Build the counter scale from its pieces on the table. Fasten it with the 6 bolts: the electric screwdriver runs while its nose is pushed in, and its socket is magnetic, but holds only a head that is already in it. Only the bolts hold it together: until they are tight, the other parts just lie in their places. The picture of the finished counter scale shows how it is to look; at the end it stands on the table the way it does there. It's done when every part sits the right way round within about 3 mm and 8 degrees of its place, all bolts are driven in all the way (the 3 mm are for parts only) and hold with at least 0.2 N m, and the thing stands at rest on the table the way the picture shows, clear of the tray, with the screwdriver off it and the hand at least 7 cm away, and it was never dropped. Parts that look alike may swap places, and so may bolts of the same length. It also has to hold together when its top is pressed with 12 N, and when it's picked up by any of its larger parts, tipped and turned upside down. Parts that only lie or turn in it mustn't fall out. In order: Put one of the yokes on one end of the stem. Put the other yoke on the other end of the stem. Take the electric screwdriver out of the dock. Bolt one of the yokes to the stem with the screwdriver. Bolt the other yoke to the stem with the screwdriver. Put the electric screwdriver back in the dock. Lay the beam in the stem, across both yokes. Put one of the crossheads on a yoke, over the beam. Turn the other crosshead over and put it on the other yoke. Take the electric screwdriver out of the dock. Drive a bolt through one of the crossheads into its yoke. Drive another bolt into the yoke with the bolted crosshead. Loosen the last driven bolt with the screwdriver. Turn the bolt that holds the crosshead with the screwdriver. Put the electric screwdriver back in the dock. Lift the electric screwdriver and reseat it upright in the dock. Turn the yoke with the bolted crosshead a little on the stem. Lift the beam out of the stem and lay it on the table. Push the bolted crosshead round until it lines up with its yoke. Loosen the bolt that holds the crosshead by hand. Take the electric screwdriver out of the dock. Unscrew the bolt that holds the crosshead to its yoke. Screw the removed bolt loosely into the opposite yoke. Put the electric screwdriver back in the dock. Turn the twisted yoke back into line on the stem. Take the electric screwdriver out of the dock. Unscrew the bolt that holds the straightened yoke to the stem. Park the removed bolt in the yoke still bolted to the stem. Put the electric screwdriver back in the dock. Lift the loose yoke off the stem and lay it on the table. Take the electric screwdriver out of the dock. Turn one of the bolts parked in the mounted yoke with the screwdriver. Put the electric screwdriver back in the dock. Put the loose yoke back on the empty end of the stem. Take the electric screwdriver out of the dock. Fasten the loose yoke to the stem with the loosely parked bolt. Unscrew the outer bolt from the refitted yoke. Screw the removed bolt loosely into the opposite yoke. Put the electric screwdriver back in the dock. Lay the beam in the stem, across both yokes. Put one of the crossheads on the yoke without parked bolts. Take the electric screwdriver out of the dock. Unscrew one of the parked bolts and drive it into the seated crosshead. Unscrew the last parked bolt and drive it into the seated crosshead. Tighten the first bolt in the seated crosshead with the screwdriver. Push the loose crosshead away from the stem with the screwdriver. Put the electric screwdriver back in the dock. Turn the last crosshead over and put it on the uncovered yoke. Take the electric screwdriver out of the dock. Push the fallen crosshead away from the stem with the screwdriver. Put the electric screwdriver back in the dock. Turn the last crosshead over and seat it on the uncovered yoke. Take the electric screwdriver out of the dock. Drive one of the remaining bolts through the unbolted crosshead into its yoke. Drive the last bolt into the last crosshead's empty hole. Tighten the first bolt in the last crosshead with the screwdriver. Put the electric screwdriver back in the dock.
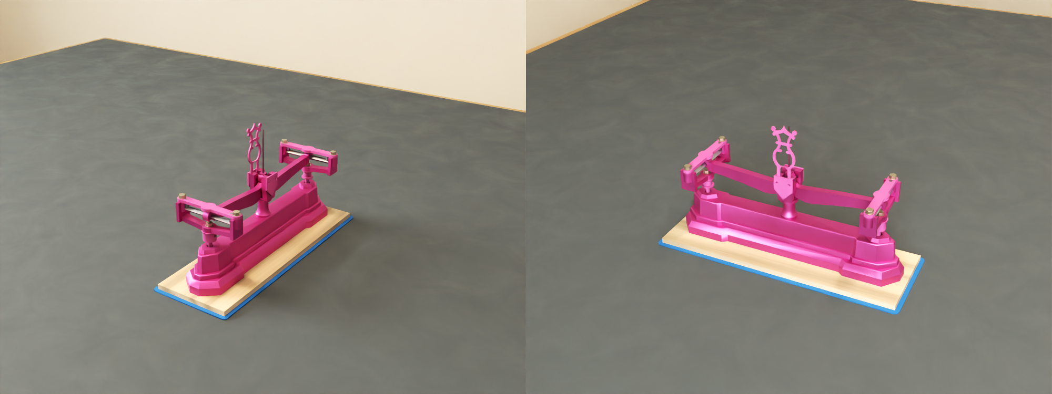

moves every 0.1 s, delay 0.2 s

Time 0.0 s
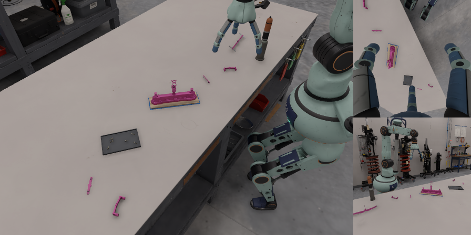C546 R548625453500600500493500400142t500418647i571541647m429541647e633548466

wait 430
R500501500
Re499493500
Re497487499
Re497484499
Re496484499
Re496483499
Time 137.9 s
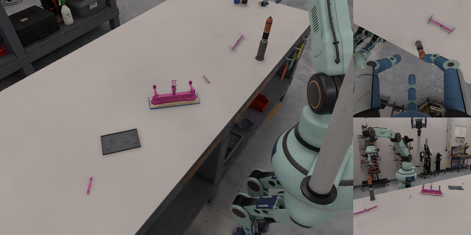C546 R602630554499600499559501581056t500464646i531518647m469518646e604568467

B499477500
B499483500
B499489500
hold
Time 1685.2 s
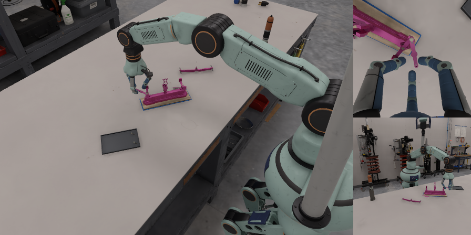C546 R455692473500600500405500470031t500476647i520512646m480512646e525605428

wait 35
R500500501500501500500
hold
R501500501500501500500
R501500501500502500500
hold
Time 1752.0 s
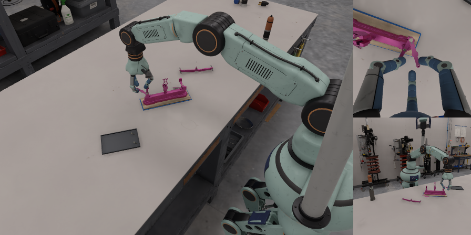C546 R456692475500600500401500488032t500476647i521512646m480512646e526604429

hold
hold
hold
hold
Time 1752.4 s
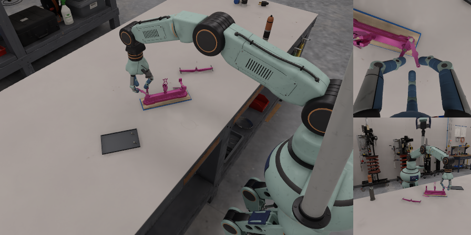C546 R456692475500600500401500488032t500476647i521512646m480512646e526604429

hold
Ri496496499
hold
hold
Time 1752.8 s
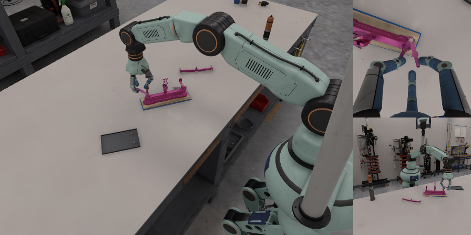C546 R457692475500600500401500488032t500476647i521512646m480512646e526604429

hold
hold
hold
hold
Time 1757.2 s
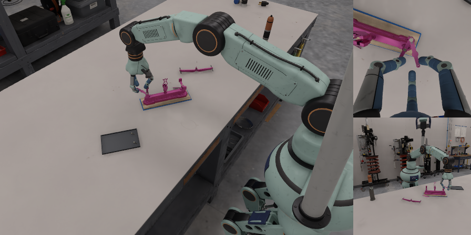C546 R457692475500600500401500488032t500476647i521512647m480512646e526604429

hold
hold
Ri496496498
hold
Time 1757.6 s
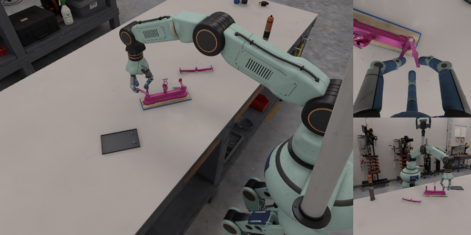C546 R457692475500600500401500488032t500476647i521512647m480512646e526604429

hold
hold
hold
hold
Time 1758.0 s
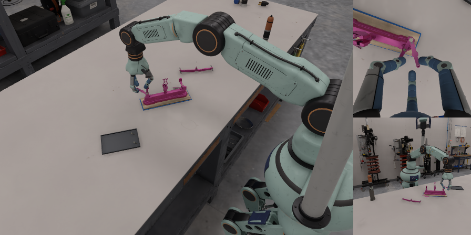C546 R457692475500600500401500488032t500476647i521512647m480512646e526604429

hold
hold
hold
hold
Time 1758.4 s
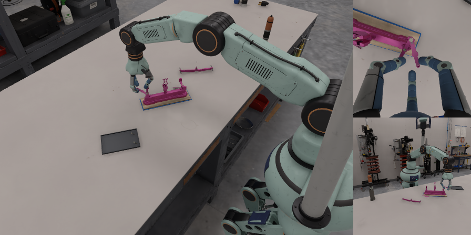C546 R457692475500600500401500488032t500476647i521512647m480512646e526604429

hold
hold
Ri497497498
R501500501500501500500
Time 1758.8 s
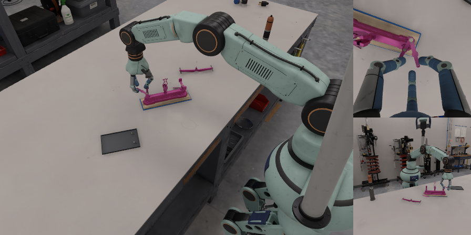C546 R457692475500600500401500488032t500476647i521512647m480512646e526604429

hold
R501500501500501500500
R501500501500502500500
hold
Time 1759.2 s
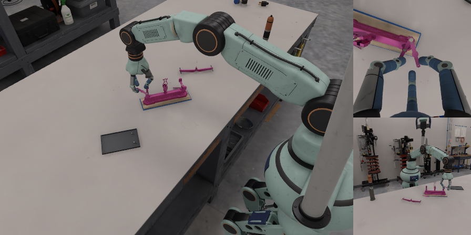C546 R457692475500600500401500489032t500476647i521512646m480512646e526604429

Ri496496499
hold
hold
R501500501
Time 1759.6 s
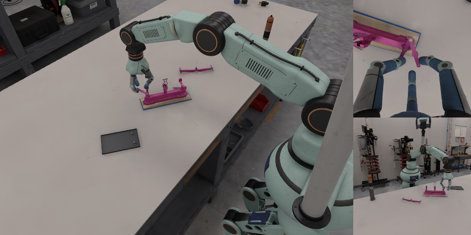C546 R457692475500600500400500491032t500476647i521512647m480512646e526604429

hold
hold
Ri495496498
hold
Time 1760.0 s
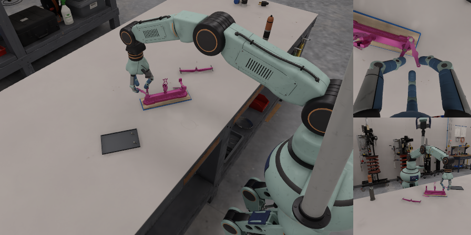C546 R457692475500600500400500491032t500476647i521512647m480512646e526604429

hold
hold
hold
hold
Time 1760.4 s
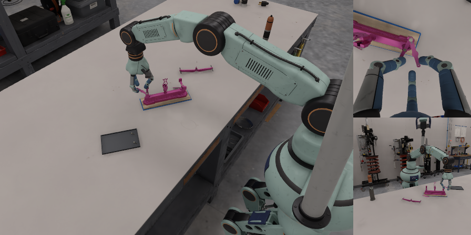C546 R457692475500600500400500491032t500476647i521512647m480512646e526604429

hold
Ri494496498
hold
hold
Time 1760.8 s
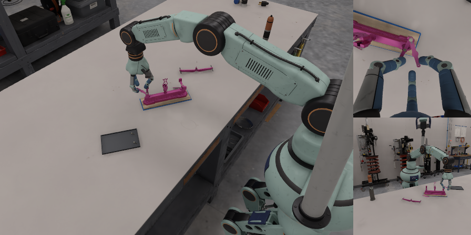C546 R457692475500600500400500491032t500476647i521512647m480512646e526604429

hold
hold
Ri494496497
hold
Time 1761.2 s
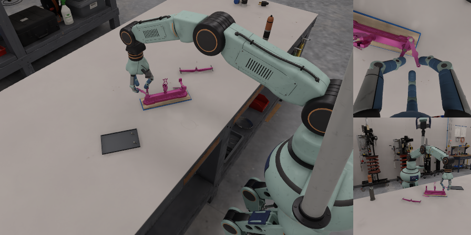C546 R457692475500600500400500491032t500476647i521512647m480512646e526604429

hold
hold
Ri495495498
hold
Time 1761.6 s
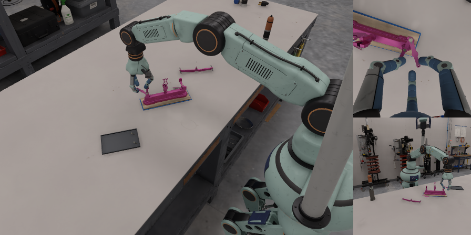C546 R457692475500600500400500491032t500476647i521512646m480512646e526604429

hold
hold
hold
hold
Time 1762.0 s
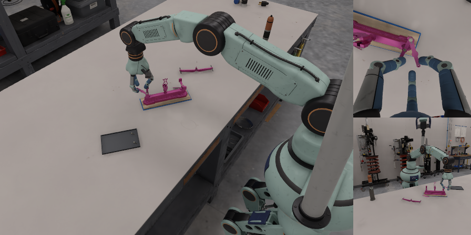C546 R457692475500600500400500491032t500476647i521512647m480512646e526604429

hold
hold
hold
hold
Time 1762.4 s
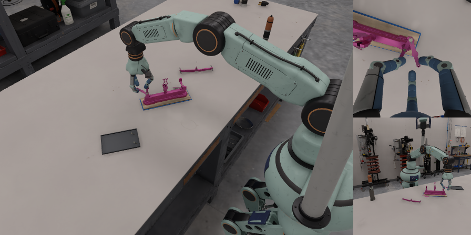C546 R457692475500600500400500491032t500476647i521512647m480512646e526604429

hold
hold
hold
hold
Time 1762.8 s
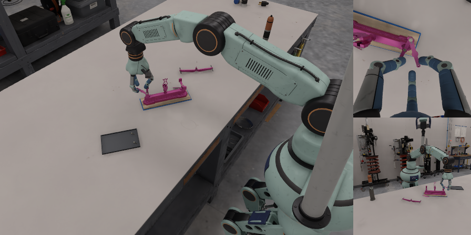C546 R457692475500600500400500491032t500476647i521512647m480512646e526604429

hold
hold
Ri494496497
hold
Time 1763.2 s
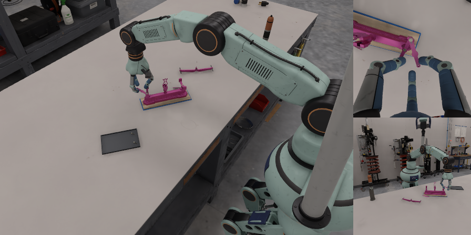C546 R457692475500600500400500491032t500476647i521512647m480512646e526604429

hold
Ri494495498
hold
hold
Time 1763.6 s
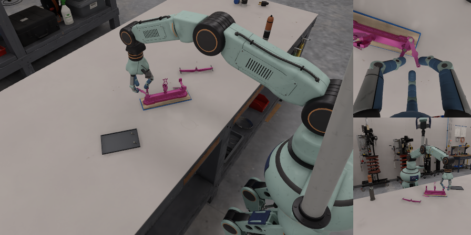C546 R457692475500600500400500491032t500476647i521512646m480512646e526604429

hold
hold
hold
hold
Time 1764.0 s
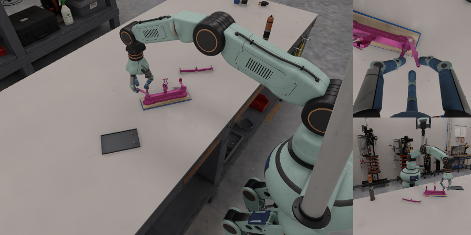C546 R457692475500600500400500491032t500476647i521512647m480512646e526604429

hold
hold
hold
hold
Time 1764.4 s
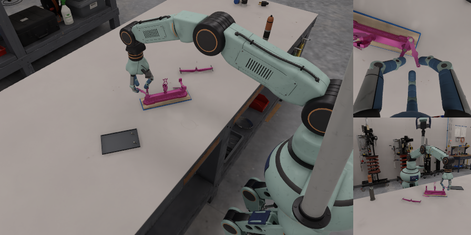C546 R457692475500600500400500491032t500476647i521512647m480512646e526604429

hold
hold
hold
hold
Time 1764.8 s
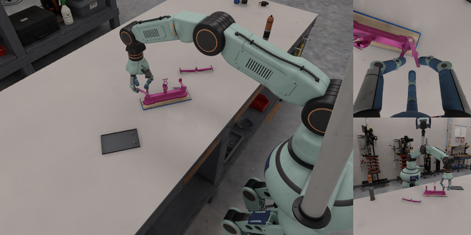C546 R457692475500600500400500491032t500476647i521512647m480512646e526604429

hold
hold
hold
hold
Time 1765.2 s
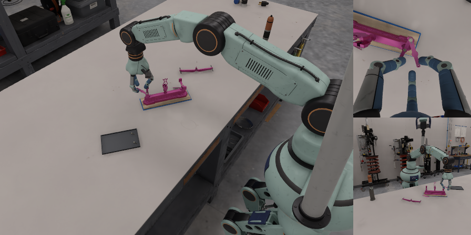C546 R457692475500600500400500491032t500476647i521512647m480512646e526604429

hold
hold
hold
hold
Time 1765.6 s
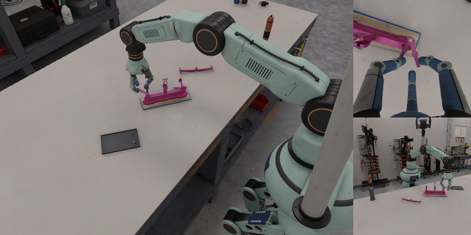C546 R457692475500600500400500491032t500476647i521512647m480512646e526604429

hold
hold
hold
Ri495495497
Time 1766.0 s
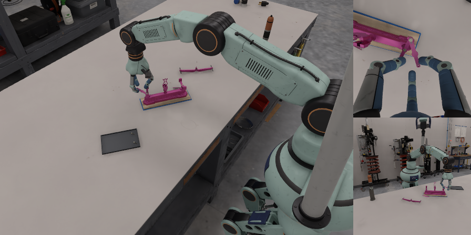C546 R457692475500600500400500491032t500476647i521512647m480512646e526604429

hold
hold
hold
hold
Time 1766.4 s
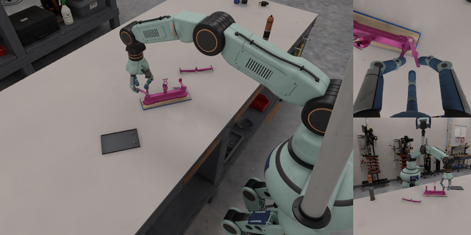C546 R457692475500600500400500491032t500476647i521512646m480512646e526604429

hold
hold
Ri494496498
hold
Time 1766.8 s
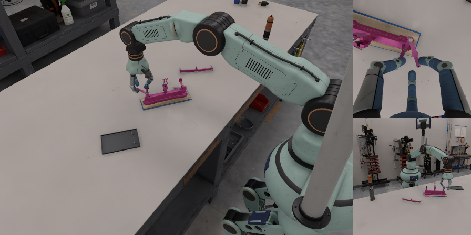C546 R457692475500600500400500491032t500476647i521512646m480512646e526604429

hold
hold
hold
hold
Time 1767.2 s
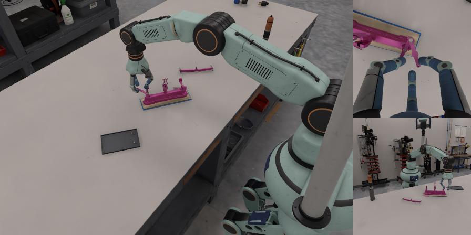C546 R457692475500600500400500491032t500476647i521512646m480512646e526604429

hold
hold
hold
Ri494495498
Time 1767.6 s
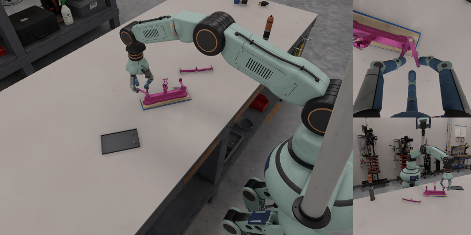C546 R457692475500600500400500491032t500476647i521512646m480512646e526604429

hold
hold
hold
Ri495495498
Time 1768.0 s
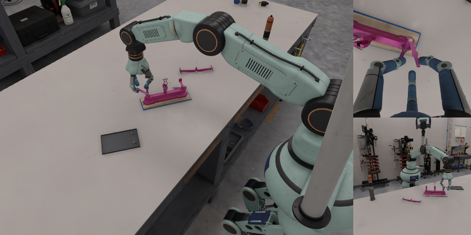C546 R457692475500600500400500491032t500476647i521512647m480512646e526604429

hold
hold
hold
hold
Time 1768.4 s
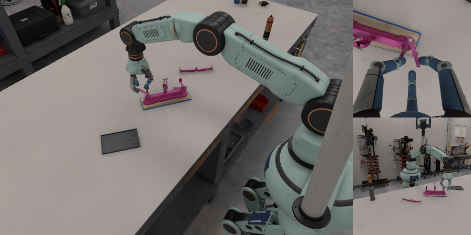C546 R457692475500600500400500491032t500476647i521512647m480512646e526604429

hold
hold
hold
hold
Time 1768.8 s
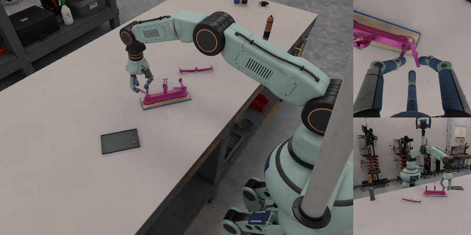C546 R457692475500600500400500491032t500476647i521512647m480512646e526604429

hold
hold
hold
Ri494496497
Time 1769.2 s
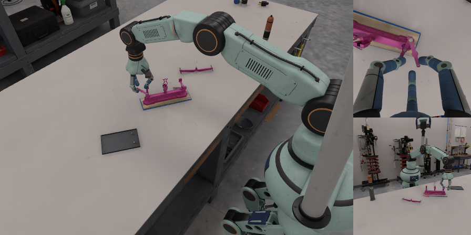C546 R457692475500600500400500491032t500476647i521512647m480512646e526604429

hold
hold
hold
hold
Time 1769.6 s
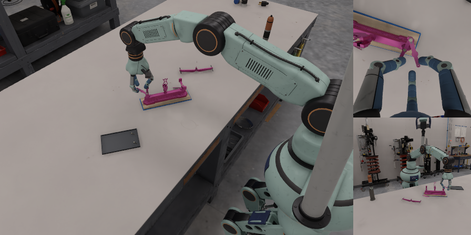C546 R457692475500600500400500491032t500476647i521512646m480512646e526604429

hold
hold
Ri495495498
hold
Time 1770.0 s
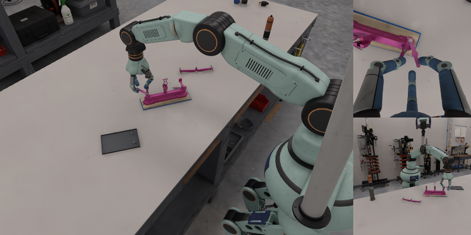C546 R457692475500600500400500491032t500476647i521512646m480512646e526604429

hold
hold
hold
hold
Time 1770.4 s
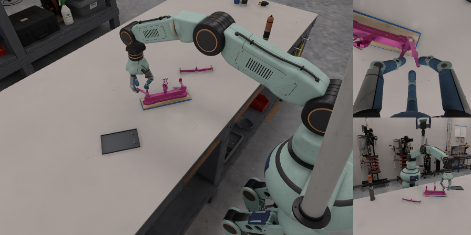C546 R457692475500600500400500491032t500476647i521512647m480512646e526604429

hold
hold
hold
Ri495496498
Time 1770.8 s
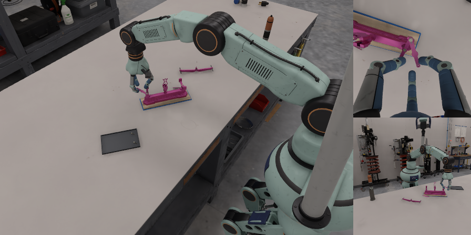C546 R457692475500600500400500491032t500476647i521512647m480512646e526604429

hold
hold
hold
hold
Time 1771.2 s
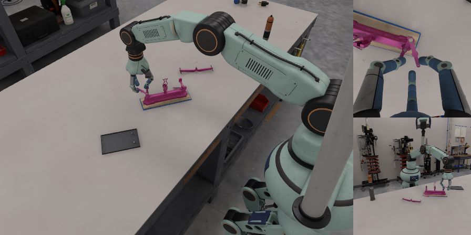C546 R457692475500600500400500491032t500476647i521512647m480512646e526604429

hold
hold
hold
hold
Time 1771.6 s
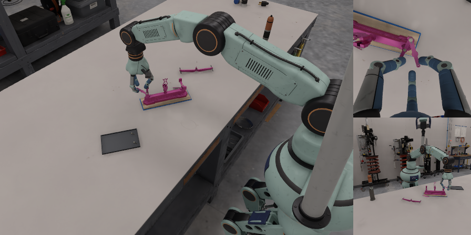C546 R457692475500600500400500491032t500476647i521512647m480512646e526604429

hold
hold
hold
hold
